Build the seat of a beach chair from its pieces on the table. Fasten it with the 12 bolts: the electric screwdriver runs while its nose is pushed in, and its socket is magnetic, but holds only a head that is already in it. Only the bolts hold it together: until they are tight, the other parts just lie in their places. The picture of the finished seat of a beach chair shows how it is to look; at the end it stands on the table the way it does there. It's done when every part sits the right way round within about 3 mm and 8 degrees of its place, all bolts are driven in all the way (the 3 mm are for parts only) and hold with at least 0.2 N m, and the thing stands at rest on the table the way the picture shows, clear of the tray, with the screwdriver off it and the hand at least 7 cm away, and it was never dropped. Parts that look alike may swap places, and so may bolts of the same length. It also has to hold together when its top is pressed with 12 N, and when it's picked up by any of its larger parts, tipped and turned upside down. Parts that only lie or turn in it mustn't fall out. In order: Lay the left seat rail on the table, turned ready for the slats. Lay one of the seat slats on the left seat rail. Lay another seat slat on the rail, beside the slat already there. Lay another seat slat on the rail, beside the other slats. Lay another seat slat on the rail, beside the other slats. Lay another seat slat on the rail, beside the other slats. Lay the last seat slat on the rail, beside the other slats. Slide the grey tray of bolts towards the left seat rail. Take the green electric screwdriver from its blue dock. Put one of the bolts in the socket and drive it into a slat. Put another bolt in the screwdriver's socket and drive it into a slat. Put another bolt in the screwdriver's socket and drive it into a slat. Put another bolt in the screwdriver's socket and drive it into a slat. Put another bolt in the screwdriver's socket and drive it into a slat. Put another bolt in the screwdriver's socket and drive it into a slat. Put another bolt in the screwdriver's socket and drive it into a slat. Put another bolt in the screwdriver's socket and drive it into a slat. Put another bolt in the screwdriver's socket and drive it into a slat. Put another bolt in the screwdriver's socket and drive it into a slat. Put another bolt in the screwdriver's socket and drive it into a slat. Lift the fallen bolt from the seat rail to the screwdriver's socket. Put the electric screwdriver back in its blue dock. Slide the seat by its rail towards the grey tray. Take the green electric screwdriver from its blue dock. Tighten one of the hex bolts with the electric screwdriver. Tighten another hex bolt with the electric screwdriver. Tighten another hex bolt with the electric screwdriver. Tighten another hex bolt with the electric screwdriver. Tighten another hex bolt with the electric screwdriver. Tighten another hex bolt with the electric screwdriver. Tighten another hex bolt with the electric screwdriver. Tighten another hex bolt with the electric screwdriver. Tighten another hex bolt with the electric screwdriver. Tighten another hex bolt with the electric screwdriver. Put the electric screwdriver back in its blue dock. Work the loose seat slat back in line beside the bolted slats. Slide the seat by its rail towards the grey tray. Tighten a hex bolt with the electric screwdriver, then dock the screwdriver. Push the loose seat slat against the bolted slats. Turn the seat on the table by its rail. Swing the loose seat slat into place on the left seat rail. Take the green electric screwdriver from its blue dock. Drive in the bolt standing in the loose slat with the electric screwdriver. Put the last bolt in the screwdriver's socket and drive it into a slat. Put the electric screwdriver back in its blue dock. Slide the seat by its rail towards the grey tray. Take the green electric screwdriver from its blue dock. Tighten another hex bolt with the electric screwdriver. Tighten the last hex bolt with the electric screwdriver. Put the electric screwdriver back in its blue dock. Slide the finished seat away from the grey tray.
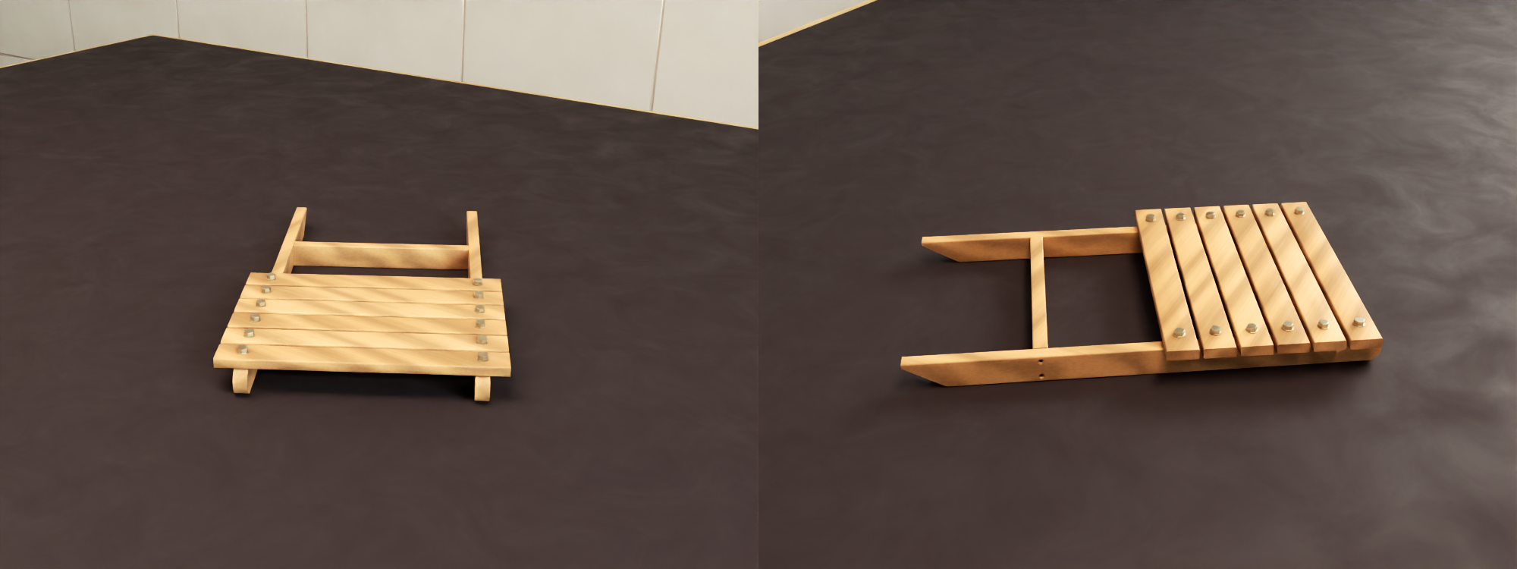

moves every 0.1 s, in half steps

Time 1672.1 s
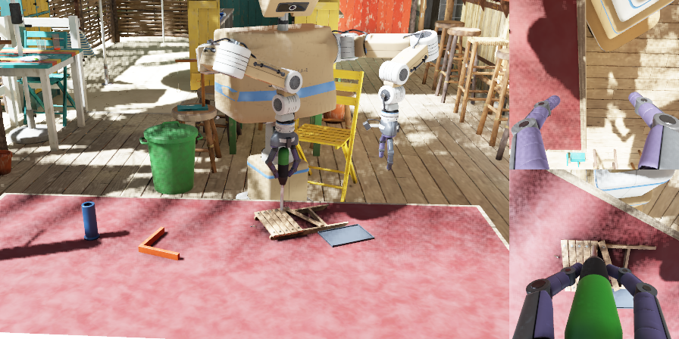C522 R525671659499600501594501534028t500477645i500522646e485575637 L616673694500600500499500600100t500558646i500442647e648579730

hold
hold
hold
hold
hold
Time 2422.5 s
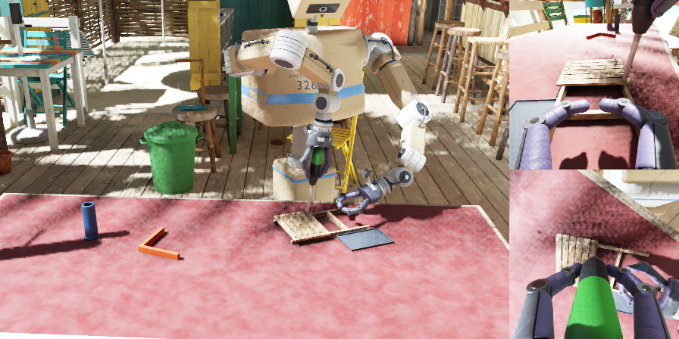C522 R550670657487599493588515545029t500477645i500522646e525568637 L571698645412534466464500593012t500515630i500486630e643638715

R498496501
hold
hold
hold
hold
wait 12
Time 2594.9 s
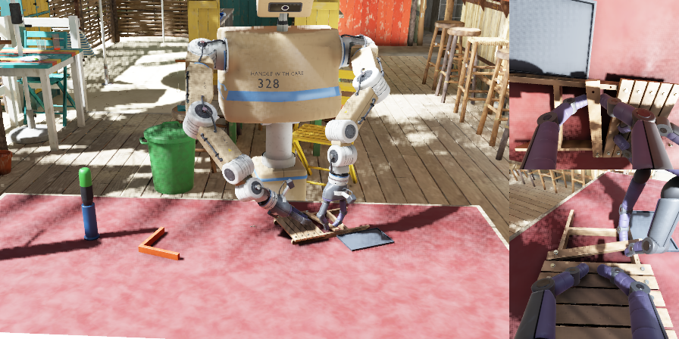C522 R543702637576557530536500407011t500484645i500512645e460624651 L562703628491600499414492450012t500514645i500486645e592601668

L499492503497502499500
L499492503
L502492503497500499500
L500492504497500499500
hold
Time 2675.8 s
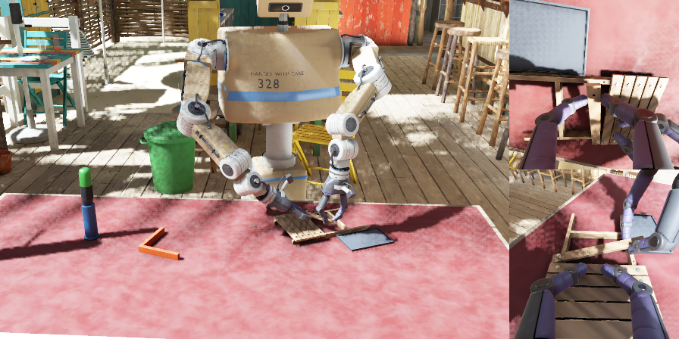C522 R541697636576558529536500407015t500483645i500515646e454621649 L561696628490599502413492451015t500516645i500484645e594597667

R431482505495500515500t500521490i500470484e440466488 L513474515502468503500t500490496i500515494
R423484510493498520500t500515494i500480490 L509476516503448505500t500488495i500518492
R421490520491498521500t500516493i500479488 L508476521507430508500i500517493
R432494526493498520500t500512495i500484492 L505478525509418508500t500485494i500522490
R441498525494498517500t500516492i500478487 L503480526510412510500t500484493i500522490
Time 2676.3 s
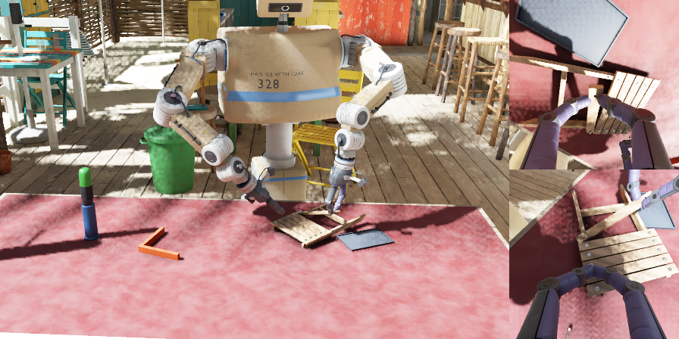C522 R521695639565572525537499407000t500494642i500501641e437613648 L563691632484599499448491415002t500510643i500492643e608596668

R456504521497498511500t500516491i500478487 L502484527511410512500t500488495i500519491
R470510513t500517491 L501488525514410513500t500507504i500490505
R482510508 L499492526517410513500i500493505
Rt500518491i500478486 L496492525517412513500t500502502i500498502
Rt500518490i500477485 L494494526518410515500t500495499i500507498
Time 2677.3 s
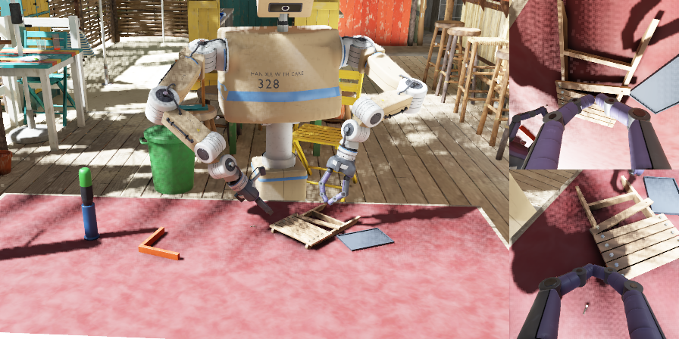C522 R514697642561575525537500407000t500494643i500501642e432612650 L560687643468594491585525454002t500510646i500492646e627611679

Rt500519489 L494498522525416520500t500500501i500499501
L491496521528414521500t500499500
Ri500476484 L492498523531414521500t500494500i500505500
L492500523531414521500i500505500
R499498503 L491502521531416521500t500499499i500501499
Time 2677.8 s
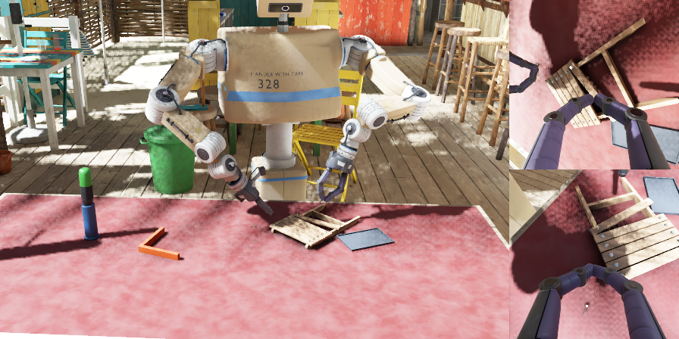C522 R514697642561575525537500407000t500494643i500501642e432612650 L558687648460591486585542532000t500507647i500492647e632619685

L491502521534418522500t500493496i500511495
L490502522535420524500t500484492i500523488
L491504524536420526500t500476487i500533479
L491504524537420525500t500475486i500535477
L488506523538420526500e508526530
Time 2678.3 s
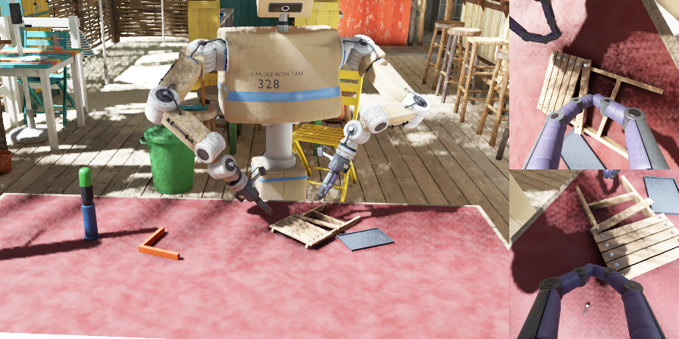C522 R514697642561575525537500407000t500494643i500501642e432612650 L556688652453587483536536586000t500505645i500494646e634628694

Re504494495 L487508521537424525500t500477486
L487514521537430525500i500535476
L488516519534438522500
L491516512523454516500
L494518506516470512500
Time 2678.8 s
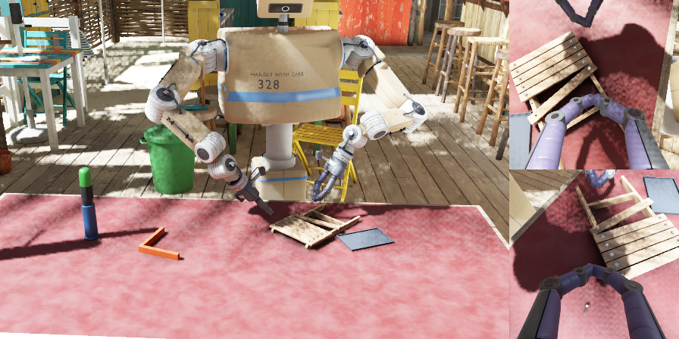C522 R514697642562575525537500407000t500494643i500501642e432611649 L552692657447582479468504595000t500504645i500494646e635635702

L494524501
L493522500
hold
hold
L500498504
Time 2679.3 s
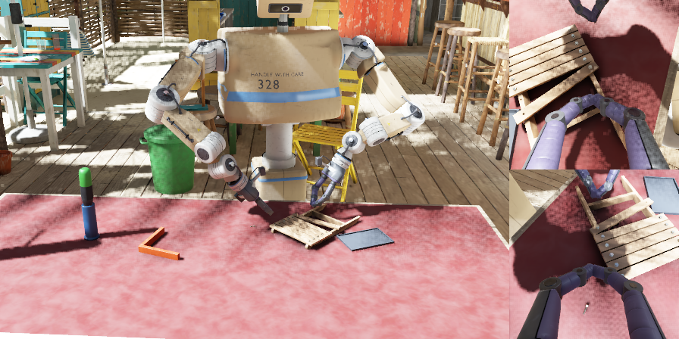C522 R514697642561575525537500407000t500494643i500501642e432611649 L551697657447582479463500593000t500504645i500494646e634637703

hold
hold
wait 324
R496486498 L496488498500498500500
R490472487500496500500 L491474492500496500500
R482466469500492500500 L481470479500492500500
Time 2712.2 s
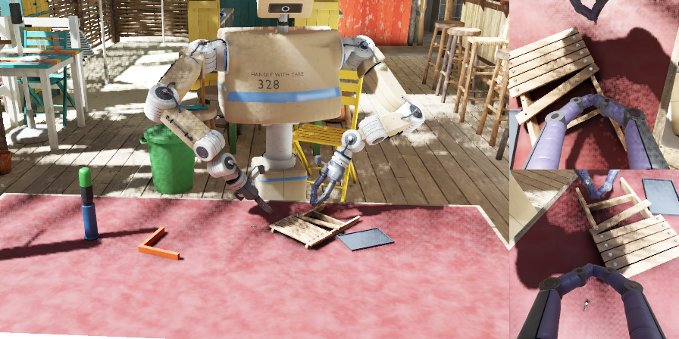C522 R513695641561575525538500408000t500494643i500501642e431610649 L551695656447582478462500592000t500504645i500494646e633637702

R472474447500490500500 L469476462500490500500
R468484440500490500500 L465486456500490500500
R470490444500490500500 L468490456500490500500
R476490454498492501500 L474494467500492500500
R481494467 L482494476
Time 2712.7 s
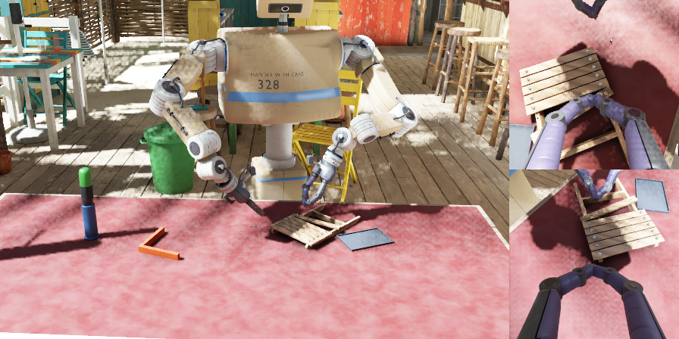C522 R505691627559575530546500411000t500494643i500501642e437605646 L543692646449582474454500589000t500504645i500494646e624636694

R489494481498498501500 L489494488497498499500
hold
hold
R501498502500500500500
L501498502
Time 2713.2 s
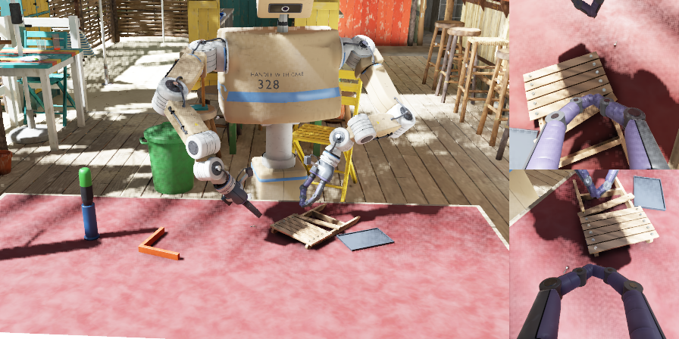C522 R504691624559575531547500412000t500494643i500501642e439604645 L541691644449582473454501589000t500504645i500494646e622636693

hold
hold
R500496504
B498496508
B495488523
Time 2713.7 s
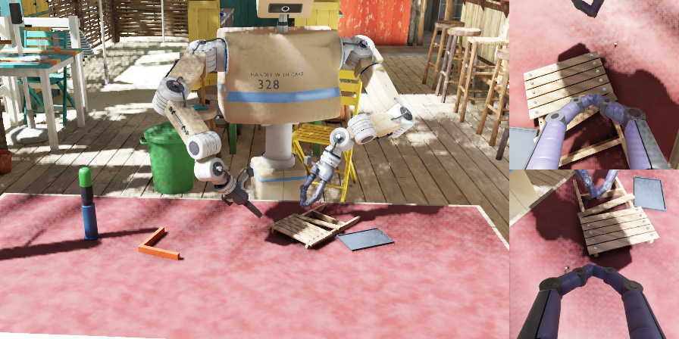C522 R505691624558575532548500412000t500494643i500501642e439604644 L542691644450582472452501588000t500504645i500494646e622636694

B492479540
B489471554
B487465563
B487464565
B488467560
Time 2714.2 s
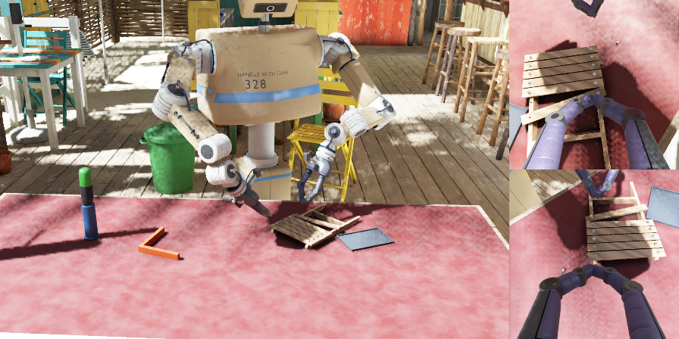C522 R510691624551575543565500424000t500494643i500501642e441604632 L542691652457582462435501576000t500504645i500494646e612636715

B490473550
B493482535
B496491516
hold
hold
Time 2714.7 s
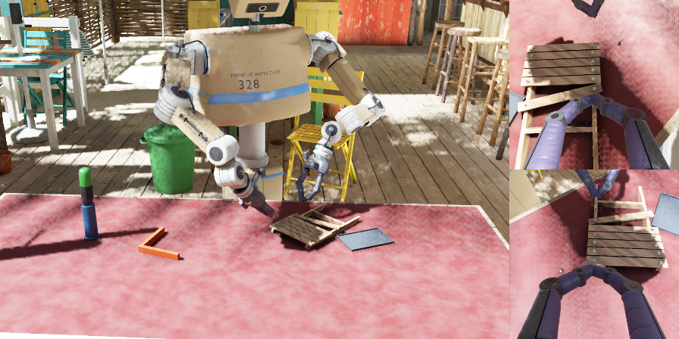C522 R512691625547575547571500430000t500494643i500501642e444604625 L542691655460582459429501571000t500504645i500494646e605636726

hold
hold
hold
hold
hold
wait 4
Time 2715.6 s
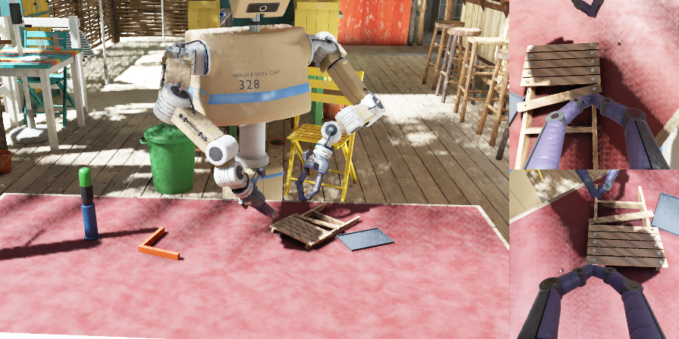C522 R512691625547575547571500430000t500494643i500501642e444604625 L542691654460582459429501571000t500504645i500494646e604636726

R499504503 L499504503
R502520503 L500516500
R502528503 L499524498
R503526505 L499524498
R500518504 L498514501
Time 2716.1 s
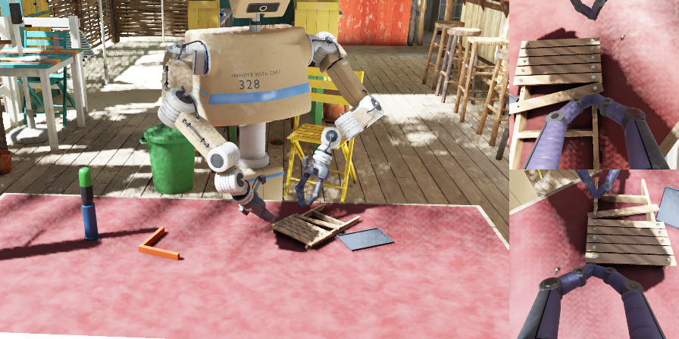C522 R512697625547575547571500430000t500494643i500501642e447608626 L542696654460582459429501571000t500504645i500494646e603638726

R500508504
L499500503
hold
hold
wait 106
R499502503 L498502501
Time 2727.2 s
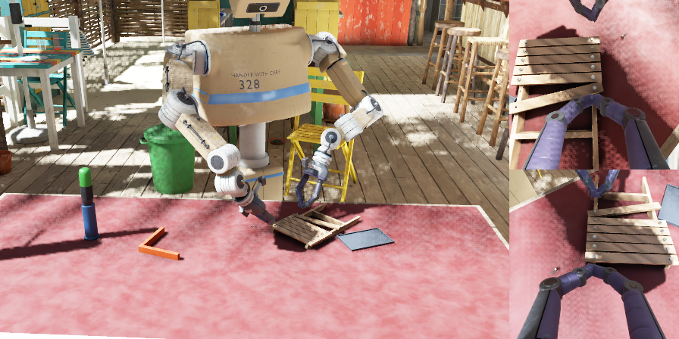C522 R512697625547575547571500430000t500494643i500501642e447609627 L541697654460582459429501571000t500504645i500494646e603638727

R502512503 L495510499
R503518505 L494516497
R504520507 L494518497
R507518508 L495512499
R507516508
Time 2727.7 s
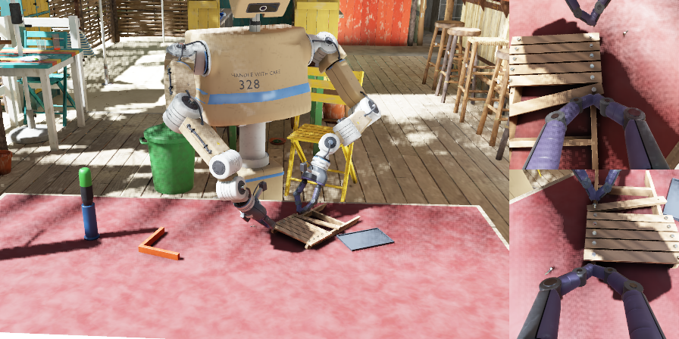C522 R513702625547575547571500430000t500494643i500501642e450612628 L540701653460582459429501571000t500504645i500494646e601640727

R507510508
hold
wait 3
R499498503
L499498503
R500498504 L497500502
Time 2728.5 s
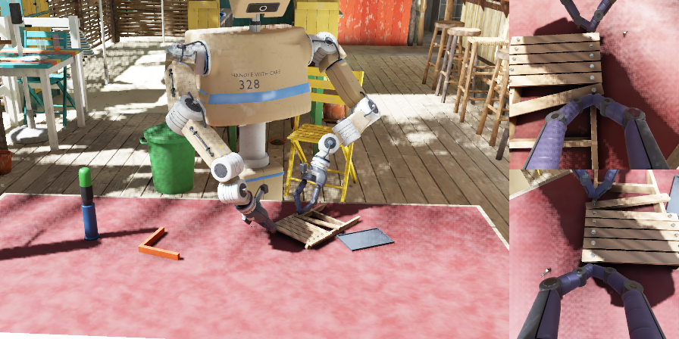C522 R514704626547575547571500429000t500494643i500501642e452614629 L540701653460582459429501571000t500504645i500494646e601640727

R501496506 L494500501
R502496508 L494498501
R501498506 L497498502
R501498506 L497500502
L498500501
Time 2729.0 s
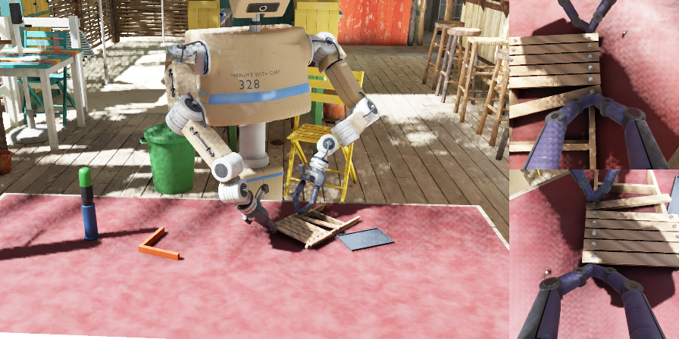C522 R515704627547575547571500429000t500494643i500501642e452614629 L539702652460582459429501571000t500504645i500494646e600640726

hold
hold
hold
hold
hold
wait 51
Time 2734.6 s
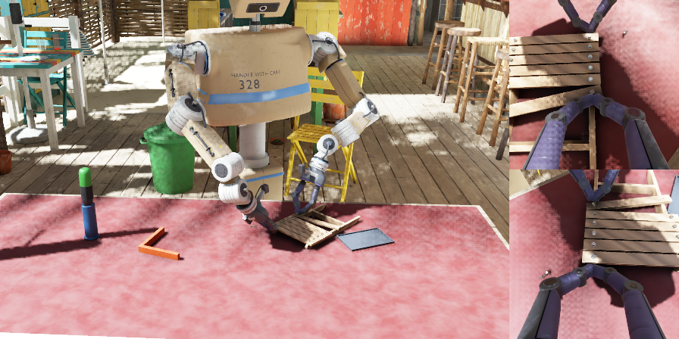C522 R515704627547575547571500429000t500494643i500501642e452614629 L539702652460582459429501571000t500504645i500495646e600640726

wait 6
L497498499
R501496506
hold
L496498498
R504496507
L496498498
L495500496
R505496509
L495500496i500534477
R507496508 L494500494
R508496509
L493500492
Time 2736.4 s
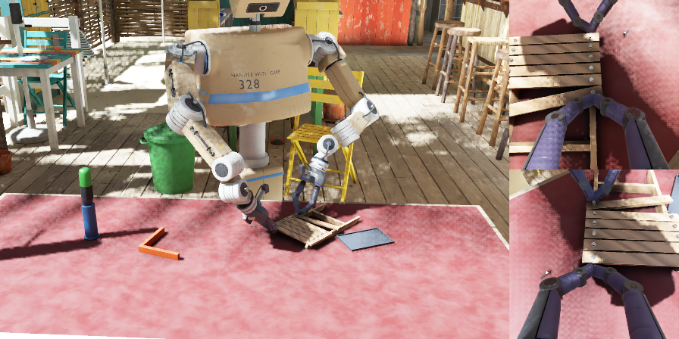C522 R515704627547575546571500429000t500494643i500501642e452614629 L539702652460582459429501571000t500505645i500495645e599640726

hold
L494500494
hold
hold
hold
hold
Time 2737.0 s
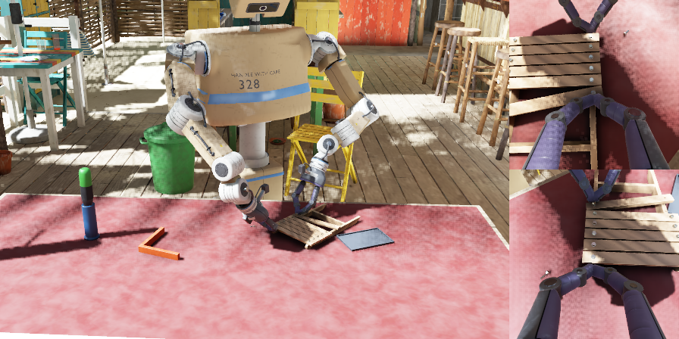C522 R515704627546575546571500429000t500494643i500501642e452614629 L539702652460582460429501571000t500505645i500495645e599640725

hold
hold
hold
hold
hold
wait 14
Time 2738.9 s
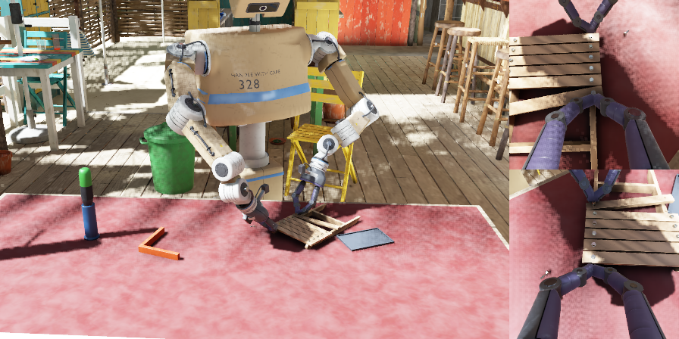C522 R515704627546575546571500429000t500494643i500501642e452614629 L539702652460582459429501571000t500505645i500495645e599640725

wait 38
L492500493
hold
R509496511
L491502492
R510496513
L490502490
L488500491
R512496514
hold
R512496516 L487502489
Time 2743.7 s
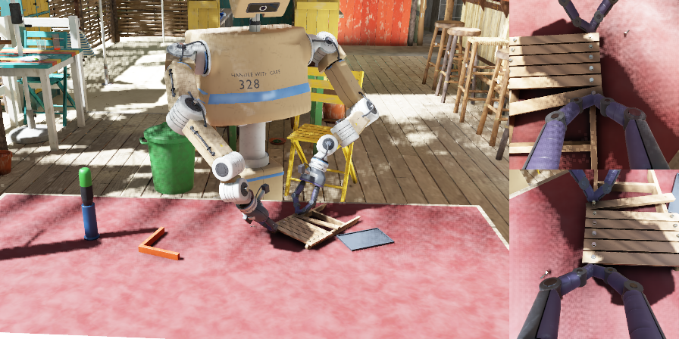C522 R515704627546576546571500429000t500495643i500501642e452614629 L539702652461583460429501571000t500505645i500495645e599640725

hold
hold
Rt500518490i500475484
hold
hold
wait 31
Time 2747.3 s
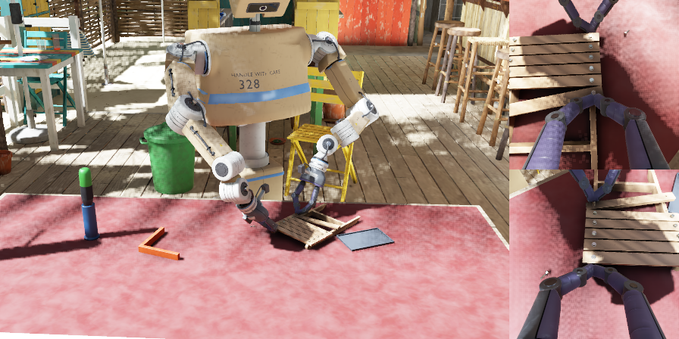C522 R515704627546576546571500429000t500495643i500502642e452614629 L539702652461583460429501571000t500505645i500495645e599640725

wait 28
R514496517
L487502489
L486502487
R515498519
hold
R515496519 L483502487
R516496521
